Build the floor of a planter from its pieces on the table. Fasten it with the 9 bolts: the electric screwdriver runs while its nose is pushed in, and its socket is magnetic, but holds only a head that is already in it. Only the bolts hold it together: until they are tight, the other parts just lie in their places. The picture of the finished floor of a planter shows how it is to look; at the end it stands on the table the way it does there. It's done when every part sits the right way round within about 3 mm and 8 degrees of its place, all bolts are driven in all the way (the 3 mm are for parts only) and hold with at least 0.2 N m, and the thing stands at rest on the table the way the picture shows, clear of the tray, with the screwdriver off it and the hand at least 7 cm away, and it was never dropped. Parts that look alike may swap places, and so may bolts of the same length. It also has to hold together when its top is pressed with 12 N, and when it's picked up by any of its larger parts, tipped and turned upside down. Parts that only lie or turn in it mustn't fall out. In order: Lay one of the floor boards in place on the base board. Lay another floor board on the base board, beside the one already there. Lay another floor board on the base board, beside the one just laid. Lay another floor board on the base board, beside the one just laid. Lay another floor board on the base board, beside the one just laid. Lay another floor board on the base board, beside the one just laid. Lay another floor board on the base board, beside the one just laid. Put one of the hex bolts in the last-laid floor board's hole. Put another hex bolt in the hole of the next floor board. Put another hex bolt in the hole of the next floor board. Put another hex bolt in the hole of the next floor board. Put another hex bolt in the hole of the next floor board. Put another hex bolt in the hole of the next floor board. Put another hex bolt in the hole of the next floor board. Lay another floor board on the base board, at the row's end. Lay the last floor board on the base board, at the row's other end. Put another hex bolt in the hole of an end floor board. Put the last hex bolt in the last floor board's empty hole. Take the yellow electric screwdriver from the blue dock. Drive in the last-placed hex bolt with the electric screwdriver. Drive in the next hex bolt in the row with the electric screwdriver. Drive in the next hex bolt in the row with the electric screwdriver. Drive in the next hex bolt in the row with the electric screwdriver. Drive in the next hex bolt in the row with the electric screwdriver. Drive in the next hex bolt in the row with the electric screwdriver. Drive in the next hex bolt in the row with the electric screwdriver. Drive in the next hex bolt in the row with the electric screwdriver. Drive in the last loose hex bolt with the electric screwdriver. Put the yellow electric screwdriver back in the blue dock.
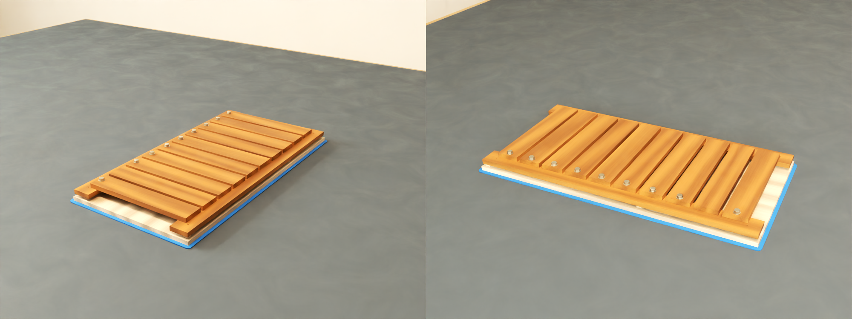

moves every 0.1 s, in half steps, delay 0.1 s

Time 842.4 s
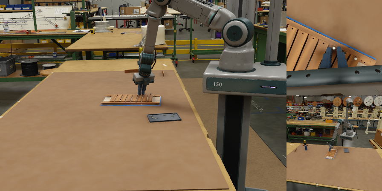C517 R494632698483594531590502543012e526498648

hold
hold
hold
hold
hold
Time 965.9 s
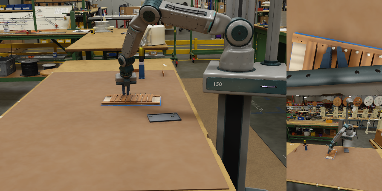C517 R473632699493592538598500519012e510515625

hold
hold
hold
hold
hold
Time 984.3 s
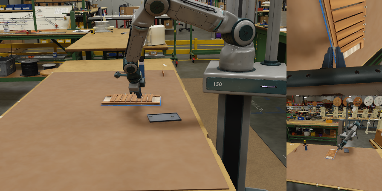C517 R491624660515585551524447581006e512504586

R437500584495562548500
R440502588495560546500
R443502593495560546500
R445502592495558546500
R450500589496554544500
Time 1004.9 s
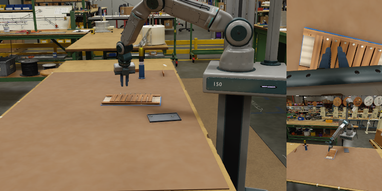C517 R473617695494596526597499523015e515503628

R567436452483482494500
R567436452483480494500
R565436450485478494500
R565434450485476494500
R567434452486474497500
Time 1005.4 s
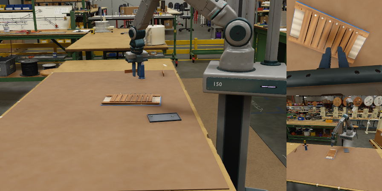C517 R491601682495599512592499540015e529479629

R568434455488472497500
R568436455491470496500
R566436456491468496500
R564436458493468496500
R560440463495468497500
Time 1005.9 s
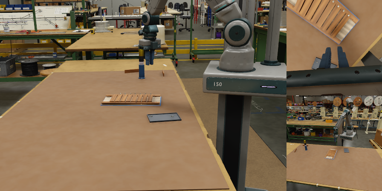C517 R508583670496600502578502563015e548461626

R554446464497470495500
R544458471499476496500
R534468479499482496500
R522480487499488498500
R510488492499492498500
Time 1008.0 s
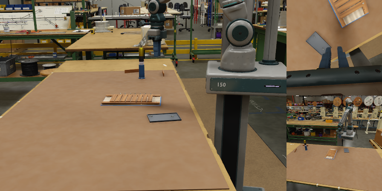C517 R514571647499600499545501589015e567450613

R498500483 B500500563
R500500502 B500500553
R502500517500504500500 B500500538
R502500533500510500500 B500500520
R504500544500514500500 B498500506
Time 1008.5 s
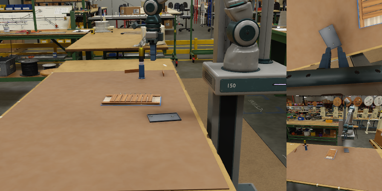C517 R510571624500600499522501598015e569449604

R506500545500514500500 B493500499
R506500534500510500500 B485500498
R503500521500506500500 B476500498
B469500499
B462500499
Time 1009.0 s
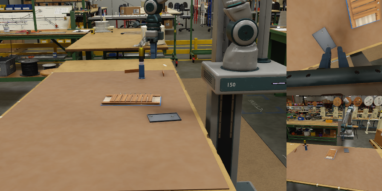C517 R511571638499600500530501595015e568450612

B455500499
B448500499
B443500499
B439500499
B435500500
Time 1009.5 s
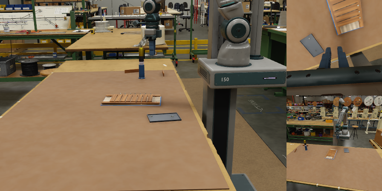C517 R510571663500600500531501595015e567450636

B431500500
B428500500
B426500500
B425500500
B426500499
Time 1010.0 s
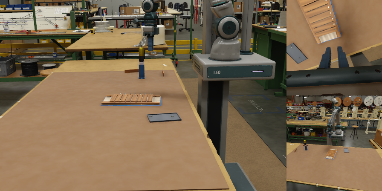C517 R509571699500600500531501595015e566450673

B427500499
B429500499
B431500500
B434500500
B438500500
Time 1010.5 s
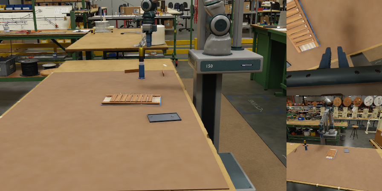C517 R508571738500600499531501595015e564450711

B443500500
B449500500
B456500500
B462500500
B469500500
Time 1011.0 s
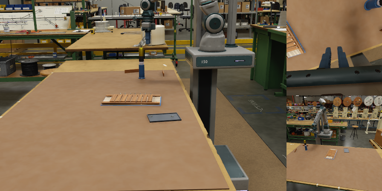C517 R507571767500600499531501595015e564450740

B477500500
B485500500
B492500500
B498500496
R502500507500502500500 B500500487
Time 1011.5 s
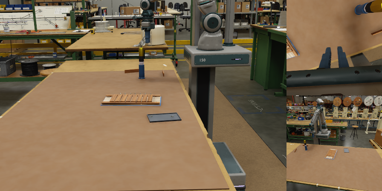C517 R506571778500600499531501595015e563450751

R504500517500506500500 B501500474
R507500530500508500500 B500500461
R508500535500510500500 B500500450
R511498533500510500500 B500500441
R511498529500510500500 B500500433
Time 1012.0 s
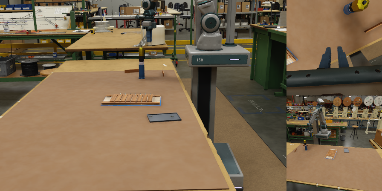C517 R510571792499600500545501589015e562450756

R511500523500510500500 B500500427
R511500521500508500500 B500500422
R510500517500506500500 B500500419
R507500512 B500500418
R503500505502502500500 B500500420
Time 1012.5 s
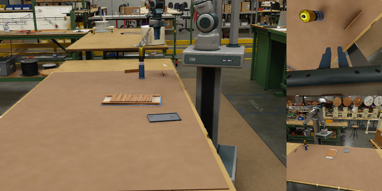C517 R525571820499600499573501569015e562451768

B500500424
R495500495500498500500 B500500430
R490500491500496500500 B500500437
R484500488500494500500 B500500446
R481500485500492500500 B500500457
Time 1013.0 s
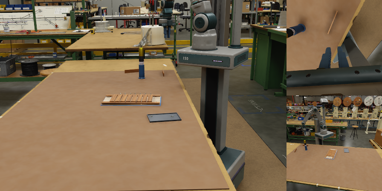C517 R542571836499600500587501549015e565451778

R477500482500492500500 B500500469
R472500479500490500500 B499500481
R470500478500488500500
R474500481500490500500
R479500485500492500500
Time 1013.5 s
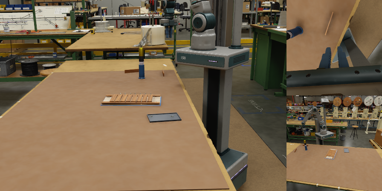C517 R545571839499600500589501546015e566450779

R486500489500494500500
R493500494
hold
hold
hold
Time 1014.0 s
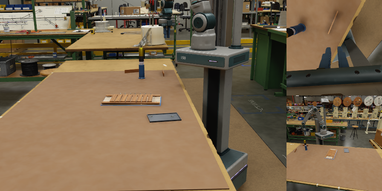C517 R541571836499600500587501550015e565450778

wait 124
R500498500
R498492501500502500500
R495500505500506500500
R492534506500512500500
R492572508500518500500
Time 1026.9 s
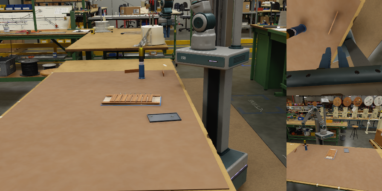C517 R541570836499600500587501549015e565450778

R491594510500524500500
R493600511500528500500
R493600513500530500500
R492600515500532500500
R490598514500532500500
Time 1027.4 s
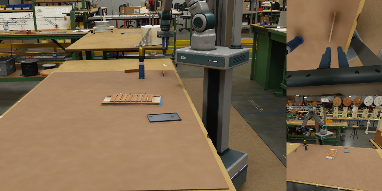C517 R539591839500600500595500531015e552461792

R489594512501528502500
R489588512501524502500
R491578512502520500500
R493564511500512500500
R496548507500506500500
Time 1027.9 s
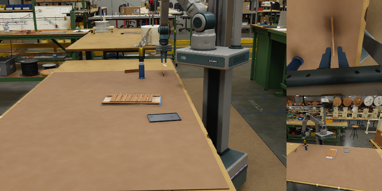C517 R536615842499600500600501505015e542478808

R499530504
R498516501501502502500
R498508500
R502504500500500500500
hold
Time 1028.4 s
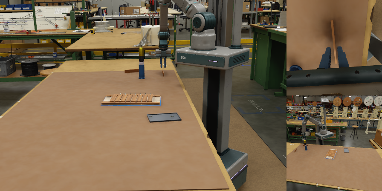C517 R535625844499600500600501500015e542484813

hold
hold
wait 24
R498510500
R496524501
R498534501
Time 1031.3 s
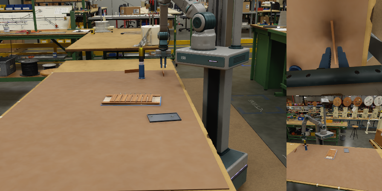C517 R535626844499600500600501501015e541485813

R500538500
R502532500
R502522500
R498512500
R496504499
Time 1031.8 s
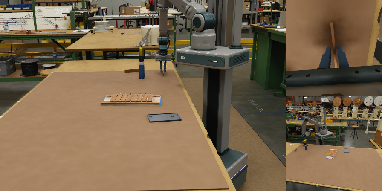C517 R535634844499600500600501501015e541492818

R492500500
R489500502
R490500500
R492500500500500500504
R494500501
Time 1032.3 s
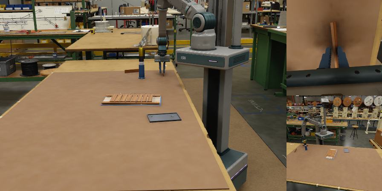C517 R533635844499600500600501500015e539492817

R494500499500500500512
R496500499
R496502499500500500508
R498504501
R500506500500500500507
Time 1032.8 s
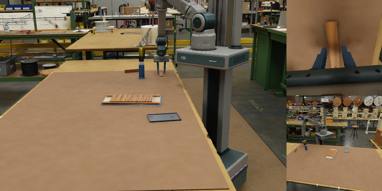C517 R532635844499600500600501501035e538493817

R500506500
R500506500
R500506500
hold
R500504500
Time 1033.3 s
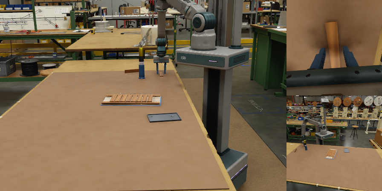C517 R532637844499600500600501501042e538494818

hold
R500502500
hold
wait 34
R500500500500500500489
hold
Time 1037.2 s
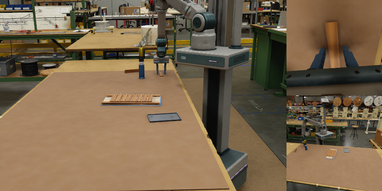C517 R532637844499600500600501501042e538495818

hold
hold
R500500498500500500494
hold
R500500500500500500495
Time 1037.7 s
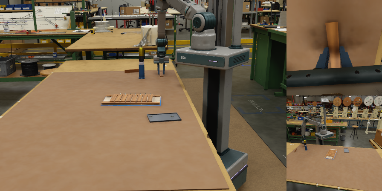C517 R532637844499600500600501501025e538495818

hold
hold
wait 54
R500492500
R500476500
R499454498
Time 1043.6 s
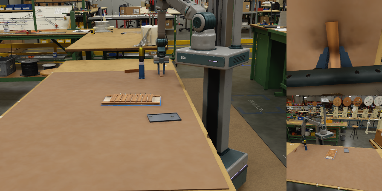C517 R532637844499600500600501501024e538494818

R496432491500498500500
R491414486500494500500
R483406475500490500500
R479406468500486498500
R475408459500484498500
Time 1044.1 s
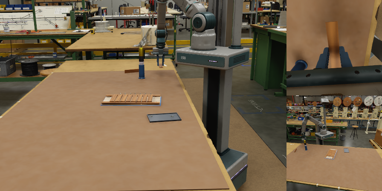C517 R530619841498600501600501504024e539479806

R474410455498484500500
R473410450498482500500
R474410446500480498500
R474412444500476498500
R474414444500472498500
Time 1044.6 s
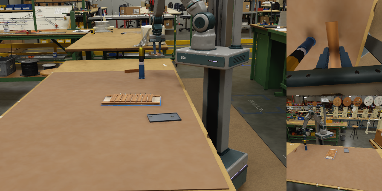C517 R523594829499600501598501520024e542462784

R473420442498470500500
R468426435498466500500
R466434428500460498500
R464442419500454498500
R466458412500448498500
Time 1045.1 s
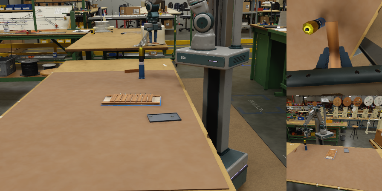C517 R515574812500600501588500548024e554451766

R469474406500442498500
R470490400500436500500
R471500398500432500500
R475508399500432500500
R477516400500430498500
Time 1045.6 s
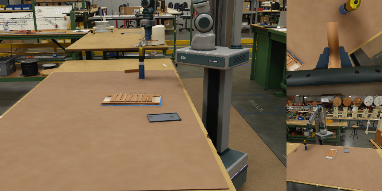C517 R508568790500600502555498583024e562447757

R478522402500430500500
R482526403500430500500
R488530403502430500500
R493532402502432500500
R495536402500432500500
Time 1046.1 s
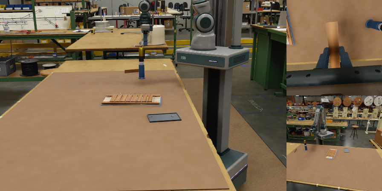C517 R502574761499600503488497599024e559448751

R497542403500434500500e465514483
R498546403500438502500
R502550404500440502500
R508552407500442502500
R513552411500446500500
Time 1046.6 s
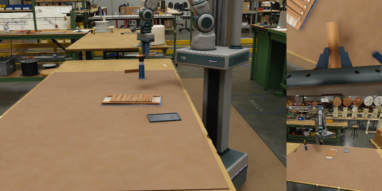C517 R502585736497600503434495575024e550452745

R515552413500448500500
R515554413500452502500
R514558415500456502500
R516562417500458502500
R518564418500462500500
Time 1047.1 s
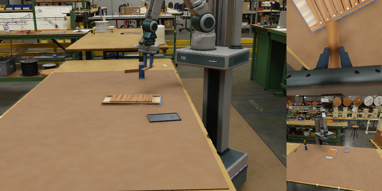C517 R506599712495600501408495538024e539460730

R518564418500468500500
R519564418500478502500
R521564421500484502500
R521564429500488502500
R517562445500492500500
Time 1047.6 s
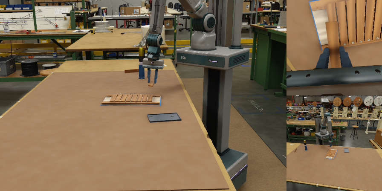C517 R511617691494600500401494513024e534474708

R511558464500496500500
R505546479
R502530490
R501516496498498500500
R500508500
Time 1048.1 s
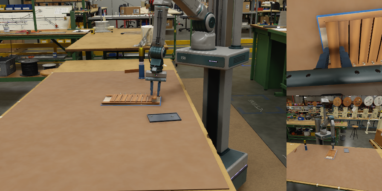C517 R514630682494600500401494509024e533486694

R500504500500500500500
hold
hold
hold
hold
hold
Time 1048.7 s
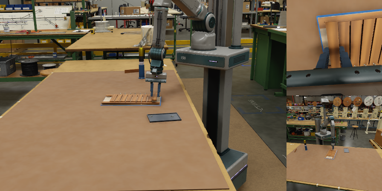C517 R514631681494600500401494508024e533487694

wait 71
R500502502
R501508504500498500500
R503510505
R503508503
R502506500502500500500
hold
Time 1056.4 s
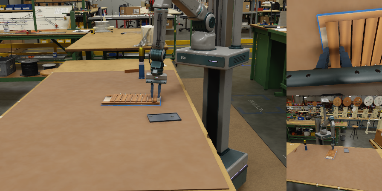C517 R514633682494600500400494508024e532488693

R500502500
hold
hold
hold
hold
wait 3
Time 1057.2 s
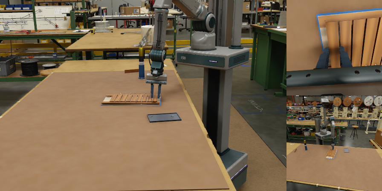C517 R514633682494600501400494507024e533489692

hold
hold
hold
hold
R500500500500500500514
R500500500500500500506
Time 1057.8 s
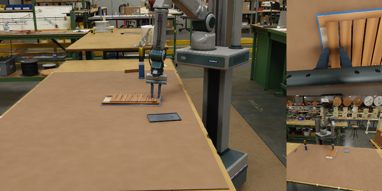C517 R514633682494600501400494507024e533489692

hold
hold
hold
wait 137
R500484502
R497464503
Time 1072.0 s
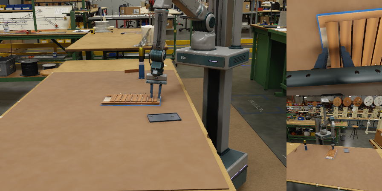C517 R514633682494600501400494507030e533489692

R487448521500502500500
R471444543500506500500
R456452565498508500500
R447462578498510500485
R446470588500512498500
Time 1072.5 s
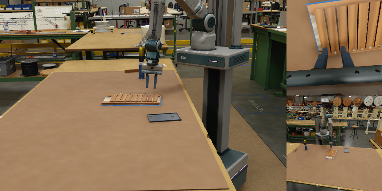C517 R509622690494600500401494511030e531478705

R446472590500514498500
R450474591500516500500
R452472591500516500500
R457472593500518498500
R457472595500520498500
